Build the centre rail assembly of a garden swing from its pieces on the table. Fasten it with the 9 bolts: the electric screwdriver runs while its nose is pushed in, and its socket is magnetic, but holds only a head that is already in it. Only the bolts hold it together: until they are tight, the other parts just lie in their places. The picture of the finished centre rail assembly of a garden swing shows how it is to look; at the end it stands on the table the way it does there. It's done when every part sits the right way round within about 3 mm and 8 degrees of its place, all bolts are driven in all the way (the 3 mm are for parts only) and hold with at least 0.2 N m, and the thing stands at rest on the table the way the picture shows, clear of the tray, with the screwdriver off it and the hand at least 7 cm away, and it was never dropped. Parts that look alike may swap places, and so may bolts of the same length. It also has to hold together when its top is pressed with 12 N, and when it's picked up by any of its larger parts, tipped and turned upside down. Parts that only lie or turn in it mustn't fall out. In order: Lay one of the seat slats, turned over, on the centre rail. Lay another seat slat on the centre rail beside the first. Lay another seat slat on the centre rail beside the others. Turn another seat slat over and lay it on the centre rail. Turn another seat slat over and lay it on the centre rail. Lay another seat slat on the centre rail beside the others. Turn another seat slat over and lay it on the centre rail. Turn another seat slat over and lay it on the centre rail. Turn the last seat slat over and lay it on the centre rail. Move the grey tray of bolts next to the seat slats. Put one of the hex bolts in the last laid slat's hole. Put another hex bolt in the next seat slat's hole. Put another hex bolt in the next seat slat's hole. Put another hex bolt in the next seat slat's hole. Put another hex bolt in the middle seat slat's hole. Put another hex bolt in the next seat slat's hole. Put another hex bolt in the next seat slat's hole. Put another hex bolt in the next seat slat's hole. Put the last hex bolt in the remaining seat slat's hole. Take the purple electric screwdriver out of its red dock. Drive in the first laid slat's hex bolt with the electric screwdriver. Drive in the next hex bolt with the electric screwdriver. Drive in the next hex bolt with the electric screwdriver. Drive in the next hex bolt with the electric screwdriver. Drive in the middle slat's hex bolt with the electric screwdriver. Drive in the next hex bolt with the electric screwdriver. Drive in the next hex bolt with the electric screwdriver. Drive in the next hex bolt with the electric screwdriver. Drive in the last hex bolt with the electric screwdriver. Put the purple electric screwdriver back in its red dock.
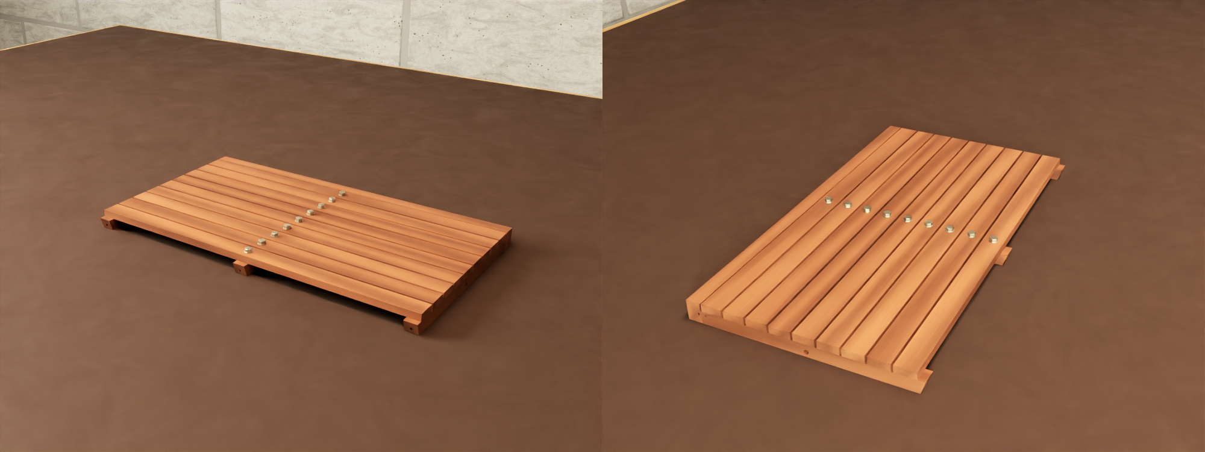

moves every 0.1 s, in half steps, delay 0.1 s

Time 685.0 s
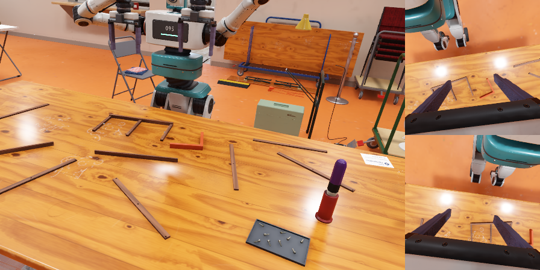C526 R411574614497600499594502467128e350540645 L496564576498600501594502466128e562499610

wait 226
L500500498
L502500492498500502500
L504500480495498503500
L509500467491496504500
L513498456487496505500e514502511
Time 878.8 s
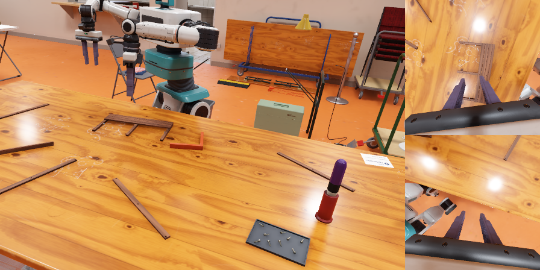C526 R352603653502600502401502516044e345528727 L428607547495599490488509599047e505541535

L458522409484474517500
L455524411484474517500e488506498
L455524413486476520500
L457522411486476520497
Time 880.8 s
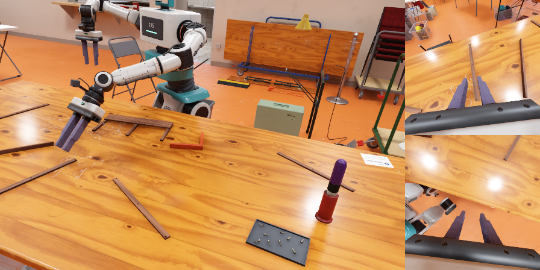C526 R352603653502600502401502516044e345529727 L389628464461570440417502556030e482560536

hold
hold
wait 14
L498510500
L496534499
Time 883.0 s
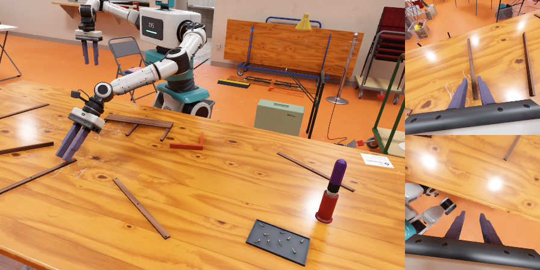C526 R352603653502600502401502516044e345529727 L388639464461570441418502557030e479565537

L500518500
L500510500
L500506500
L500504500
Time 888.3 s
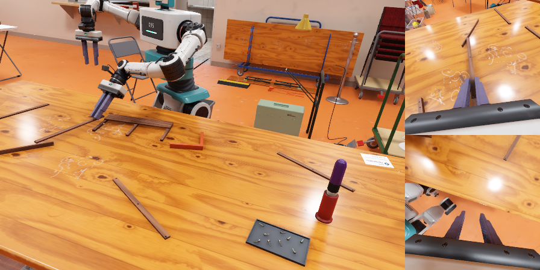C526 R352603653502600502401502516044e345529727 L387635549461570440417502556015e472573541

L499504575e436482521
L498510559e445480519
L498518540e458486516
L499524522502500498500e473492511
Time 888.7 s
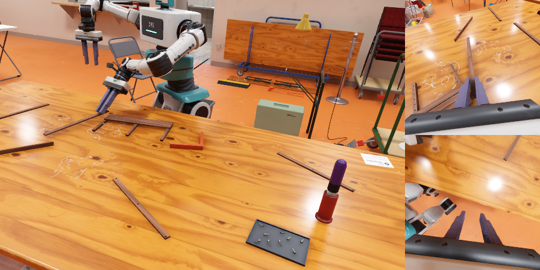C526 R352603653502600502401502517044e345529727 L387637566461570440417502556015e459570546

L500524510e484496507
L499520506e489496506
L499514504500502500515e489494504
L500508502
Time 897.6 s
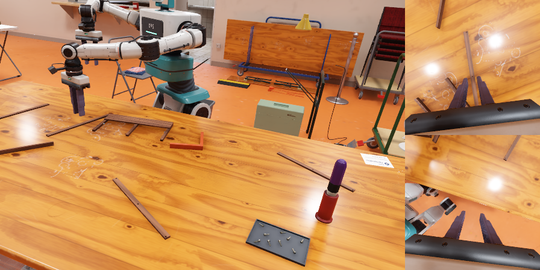C526 R352603653502600502401502516044e345530727 L372634548501600499418502557028e448558550

L500536500
L500522500
L500512500500500500503
L502508500
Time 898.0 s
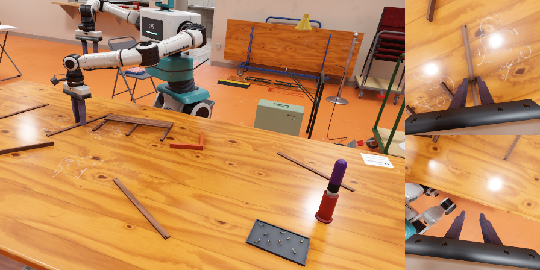C526 R352603653502600502401502516044e345530727 L372644548501600498418502557028e447563551

L502508500
L500506500500500500497
L500504500
hold
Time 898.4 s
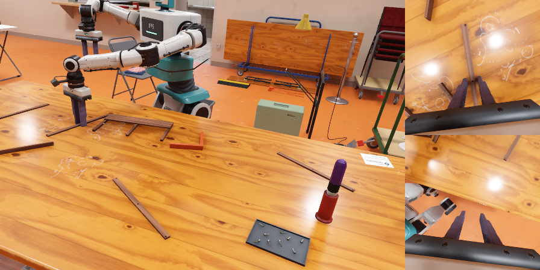C526 R352603653502600502401502516044e345530727 L372645548501600499418502557031e447564551

hold
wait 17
L500502500
L500498500
L500496502
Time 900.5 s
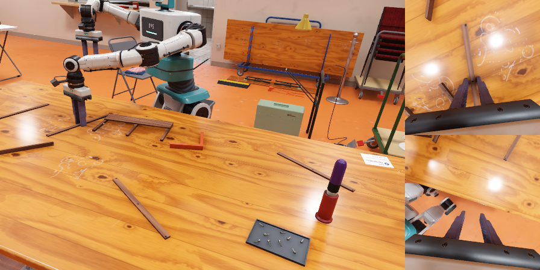C526 R352603653502600502401502516044e345530727 L373645548502600498418502557026e447564551

L500496500
hold
L500498500
L498498500500500500474
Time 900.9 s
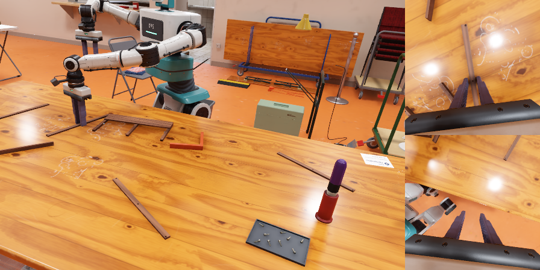C526 R352603653502600502401502516044e345530727 L373644548501600499418502557026e448563551

hold
L500500500
hold
hold
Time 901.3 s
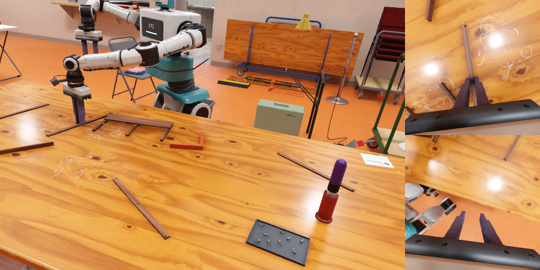C526 R352603653502600502401502516044e345530727 L372644548501600499418502557015e447563551

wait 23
R502500498498502498500 L500496500
R506500489493504494500 L500478500
R512502482486508489503 L502460502
R515502477481512482500 L501450506504502503500
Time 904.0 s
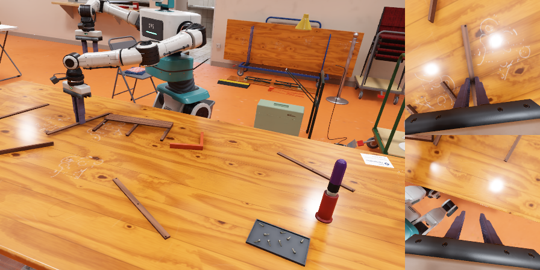C526 R353603651506600498402506519044e345530728 L373641548501600498418502557015e448562551

R516500471478514479496 L503448513509502506500
R519498467476514477500 L506454522514502511500
R521498468476514477492 L505462534519504516500
R521498470477514475500 L508472540525506519500
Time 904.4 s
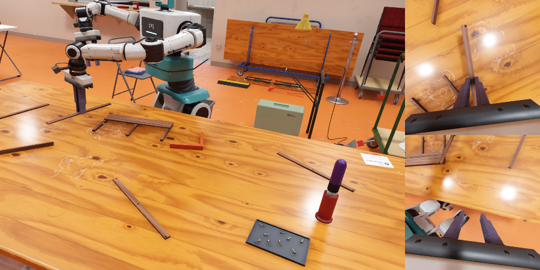C526 R357603645521596480407526526046e346535733 L373630552494600506419492558015e453558546

R521496470477514475500 L511476545528506522500
R521496470477514473500 L511476547528506524500
R521496470477512473497 L511476547527506526500
R519496469477512473507 L509474547529506526500
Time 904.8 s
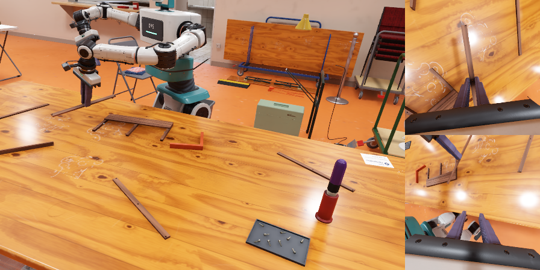C526 R362602638537585462418549529036e348540739 L375624562477594526426466558015e466561540

R521496470479512471500 L509474547529506526500
R519496469482512470500 L511474547527506526500
R517496469482512470497 L513474546527506526500
R519494469479510471500 L513474544527506526500
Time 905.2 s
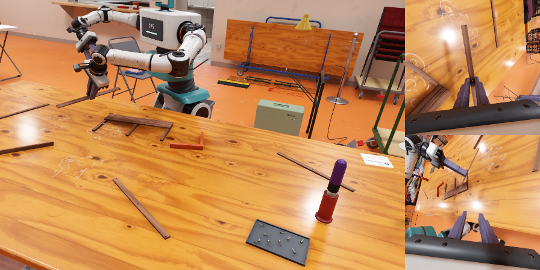C526 R366602631550568446434570527036e349545742 L378618573461580545438441551015e479567538

R518494471480510469505 L513472544527504526500
R518492471482508470500 L511470543525504528500
R518492471482506470500e496514491 L511470543525504528500
R516494473482506468500 L511470543527504528500
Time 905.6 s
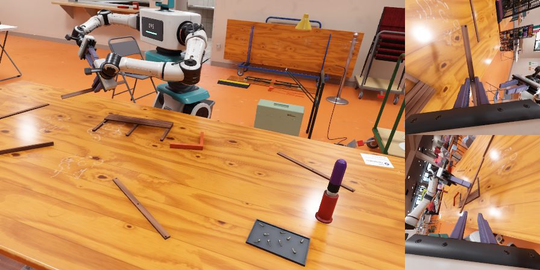C526 R371600625559546434454587520031e349550742 L380611582448560560454420539015e491574538

R516494473482506468497 L512470541527504528500
R518494473482506468500 L513472544525504528500
R518490473484504468500 L516470542525502528500
R518490473484502468500 L516468542524502530500
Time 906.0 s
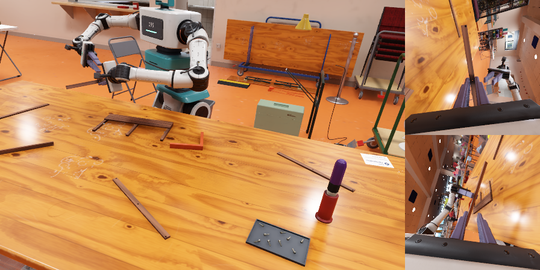C526 R375599618565521427478597509028e347555738 L383604592439535571473406523015e500581542

R520492472486502470500 L514468540525502528500
R523494468488502477500 L513472537523502525500
R526494464491502484503e490524469 L510478529518500520500
R528496463 L508484518511500515500
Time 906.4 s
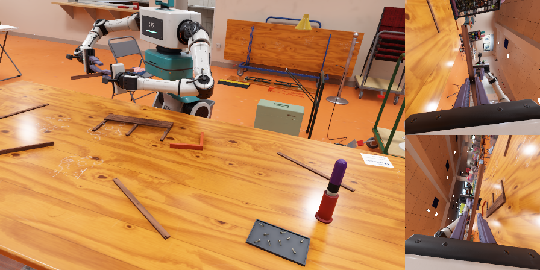C526 R380597611566501425498600499028e346563732 L387597600435509575493400507015e506590548

R526498464498500498500 L504490511508500510500
R519500475 L503494507
R511502486500500500496
hold
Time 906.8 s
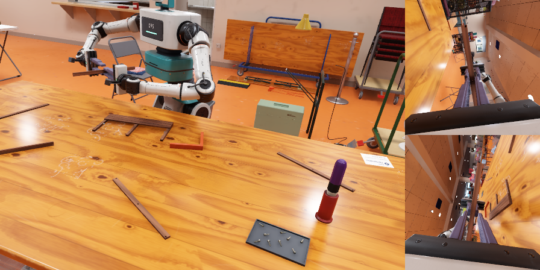C526 R385597605566498425501600498031e344566726 L388595602434502575499400502015e507595550

hold
hold
R500500500
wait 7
B500500501
R503500496 L503500496 B500500509
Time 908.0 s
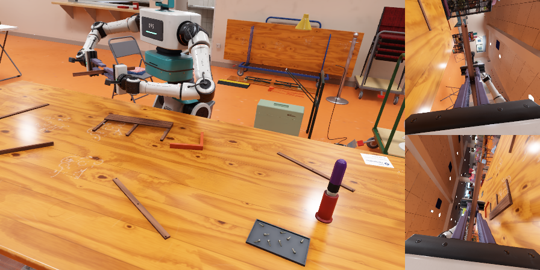C526 R385597604566498425500600498026e344567725 L388595602435502576499400502015e507595550

R509500488500496500500 L509500488500496500500 B500500522
R519500477500492500500 L519500477500492500500 B500500537
R526500471500490500500 L526500473500490500500 B500500549
R528500473500490500500 L528500473500490500500 B500500559
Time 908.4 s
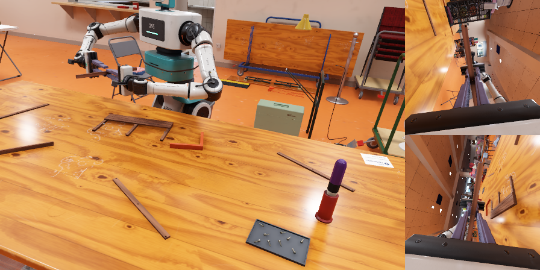C526 R391597597573498432501600498026e340567714 L394595595428502569499400502015e518594554

R525500477500490500500 L527500479500490500500 B500500566
R522500482500492500500 L522500484502492500500 B500500570
R516500491 L514500491502494502500 B500500570
R505500495502498500500 L507498497 B500500568
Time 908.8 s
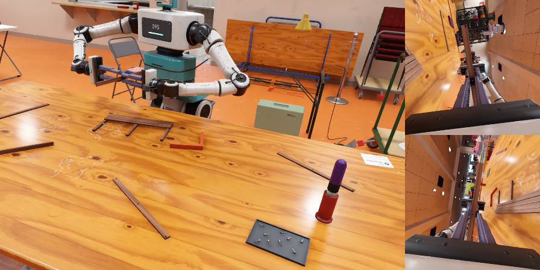C526 R413597580589498454502600498026e334569679 L416595578412503547498400501015e548591569

R498500502500500500500 L500500502 B500500562
R491500504500504500500 L491500504500504500500 B500500553
R482500508500506500500 L480500508500508500500 B500500542
R473500511500508500500 L472500508500508498500 B500500529
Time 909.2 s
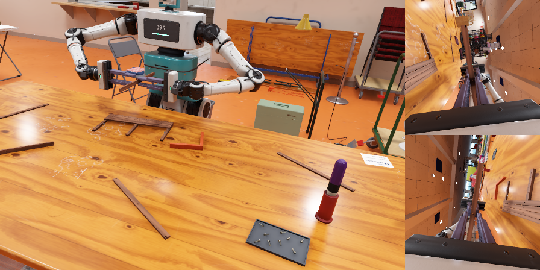C526 R431597571596498472502600499026e333569654 L434595571404502529499400501015e565591588

R465500513500510500500 L465500509500510498500 B500500515
R462500515500512500500e485488542 L463500513498512500500
R467500513500510500500 L467500512500510500500
R478500510500506500500 L478500508500506500500
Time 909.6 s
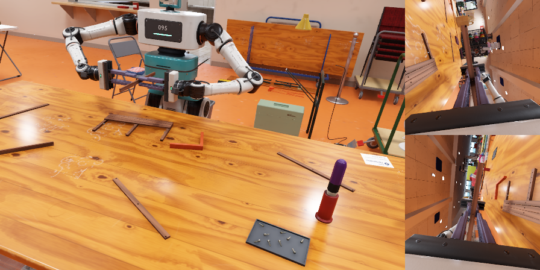C526 R429597572595498470502600499026e331567654 L432595571405502531498400501015e562594588

R489500504 L489500504
R496500501500502500500 L496500501
R498500500
hold
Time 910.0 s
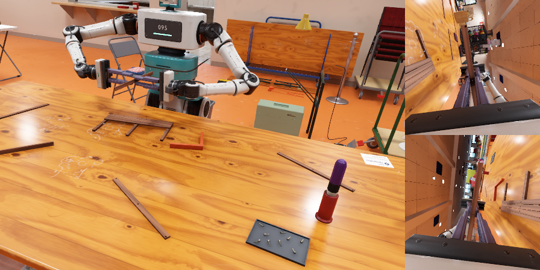C526 R426597573594498467501600499026e330566658 L429595572406502534498400501015e558595586

hold
hold
L500500500
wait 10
R502500498
R511502496
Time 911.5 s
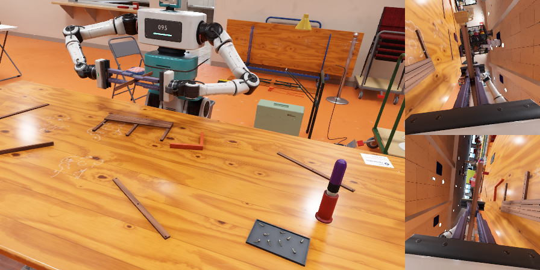C526 R426597573594498467501600499026e330566658 L429595572406502534498400501015e558595586

R518502493
R518500493
R515500495
R511500496
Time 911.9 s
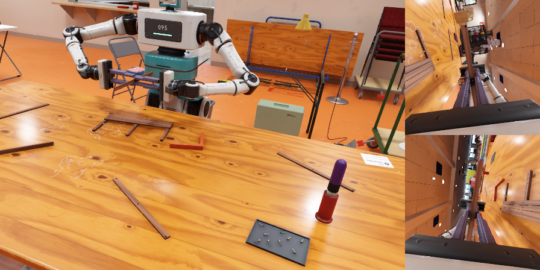C526 R429597572594498467501600499026e331567656 L429595572406502534498400501015e558595586

R507500497
hold
R502500498
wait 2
R502500500
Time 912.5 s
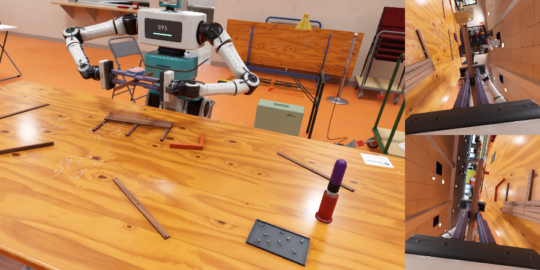C526 R430597571594498467502600499026e331568655 L429595572406502534498400501015e558595586

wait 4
R498500500
R496500501
hold
hold
R500500500500500500474
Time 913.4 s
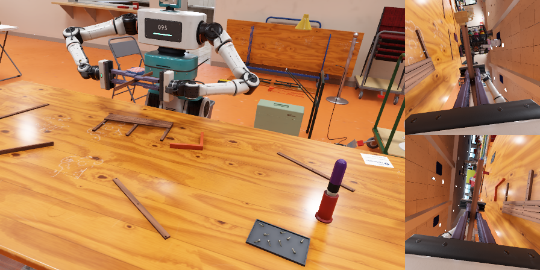C526 R430597572594498467501600499026e331568656 L429595572406502534498400501015e558595586

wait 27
L500500500500500500515
hold
hold
hold
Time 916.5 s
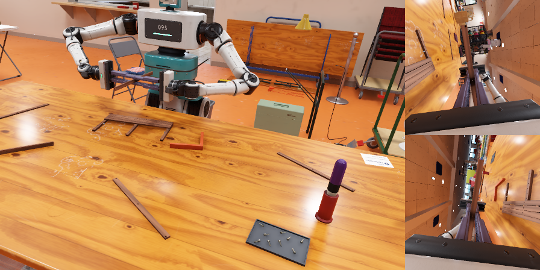C526 R430597572594498467501600499015e331568656 L429595572406502534498400501015e558595586

hold
hold
hold
Re501512506
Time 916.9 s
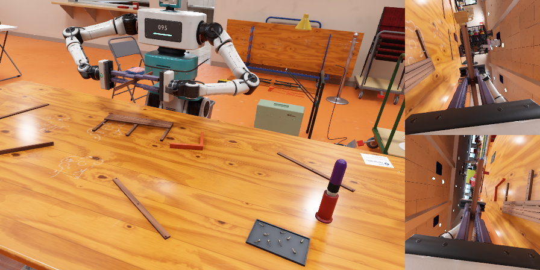C526 R430597572594498467502600499015e331568656 L429595572406502534498400501030e558595586

Re503528513
Re507534518
Re508534518
Re511536517
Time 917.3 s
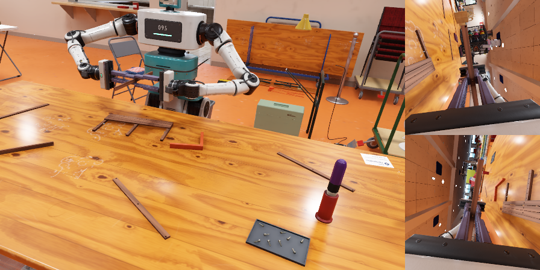C526 R430597572594498467501600499015e332573658 L429595572406502534498400501030e558595586

Re511538517
Re513538515
Re515538515
Re516538513
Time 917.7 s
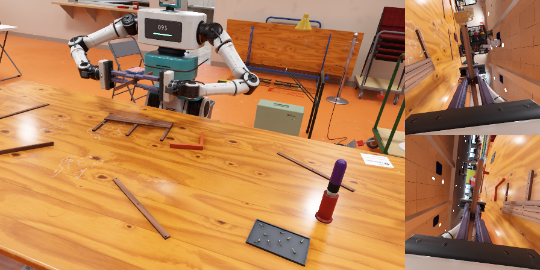C526 R430597572594498467501600499015e334581662 L429595572406502534498400501030e558595586

R494500501502500500500e511528515 L511500496
R483500505504500501500 L529500490
R479504504509500506500 L544502485498500498500
R482512500516502510500 L551502482496500497500
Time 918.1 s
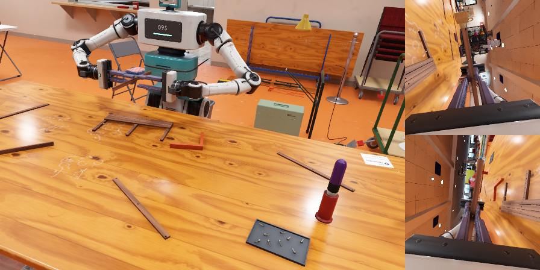C526 R427598572594500467500600501015e336586665 L433595571406502533498400501030e560594587

R491516494522502511500 L551502482491500492500
R500520488528502514500 L548504485487502485500
R506522483531504517500 L541506490482502480500
R508524483533506519500 L537506491476502477500
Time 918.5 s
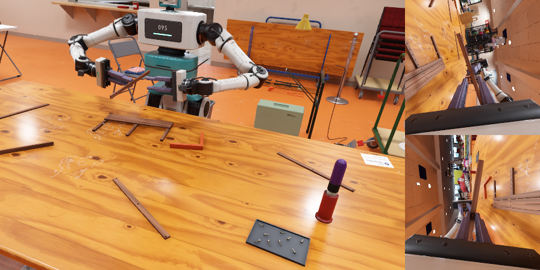C526 R426601571593515467491598520015e333579663 L444596567407513533489401509030e568587588

R508524483533506519500 L534506493475504474500
R508522483533508519500 L532508492475504474500
R507522485531510519500 L532508492475506474500
R507522485531510519500 L535506491475506472500
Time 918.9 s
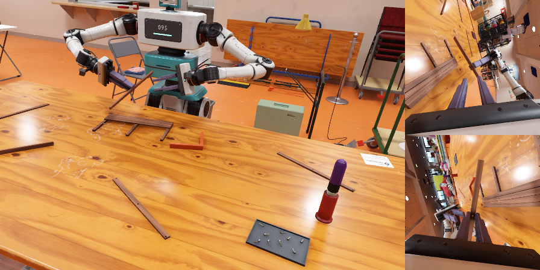C526 R428607567587537468479587544015e332570654 L452598566412537530471409528030e573576587

R507522485531512519500 L537506491477508473500
R505522485530514521500 L537508491477508473500
R506520483530514521500 L535508491475508472500
R506520483528516520500 L534506493477510471500
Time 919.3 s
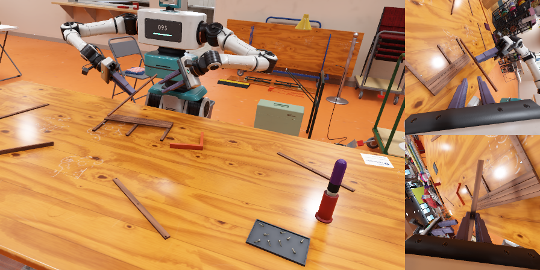C526 R429611564578556471472571565015e333561644 L460600564424560526455424546030e575569586

R503520484527518520500 L535506491479512471500
R503520484527518520500 L537506491479512471500
R506518483527518520500 L536506493479512471500
R505520485526520522500 L537504491479512471500
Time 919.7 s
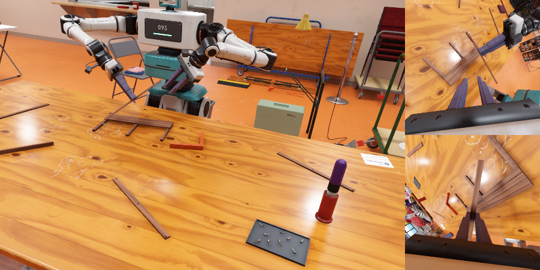C526 R430616560564573476473551581015e339551633 L468602562442579520445444562030e573566582

R503520484524520521500 L539504490479514471500
R503520484522520521500 L539502492481514472500
R503520484522522523500 L539502492482514470500
R503520484520522523500 L539502492484514470500
